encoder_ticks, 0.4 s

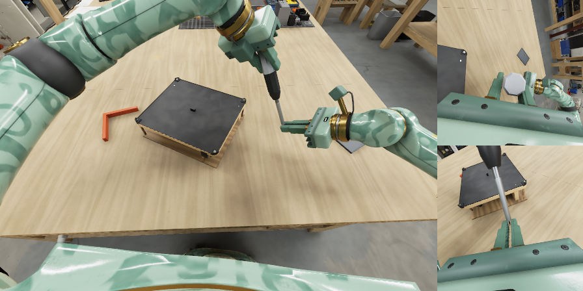R joints 48 61 -50 117 -109 45 -33, 509 -164 887, 41 71 -57, 87 -50 1, 7. L joints 95 16 -70 89 107 -78 71, 562 -77 1042, 21 -63 -75, -43 -75 51, 29. Torso joints 255. Base. Camera 172 6 1276, 54 5 -84, 9 -100 0
2593,2744,1477,3383,804,2560,1673,7,3134,2234,1252,3057,3264,1156,2854,29,255,0,0,2048

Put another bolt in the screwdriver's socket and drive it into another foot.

2618,2811,1478,3349,885,2637,1528,8,3169,2270,1245,3079,3294,1117,2895,0,255,0,0,2048
